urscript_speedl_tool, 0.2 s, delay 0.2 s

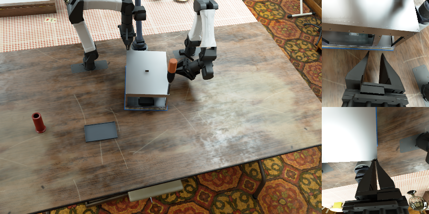R -71 1172 1334, 0 100 1, -98 0 -20, 5. L 182 1239 1266, -73 68 7, 10 0 100, 32. Camera 2071, 7 78 63, 100 -9 0

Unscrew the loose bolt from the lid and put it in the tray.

speedl(in_tool([0.002, -0.003, 0.000, 0.01, 0.01, -0.01]), a=5) # right
rq_move(186) # right
speedl(in_tool([0.000, 0.000, 0.000, 0.00, 0.00, 0.00]), a=5) # left
rq_move(145) # left
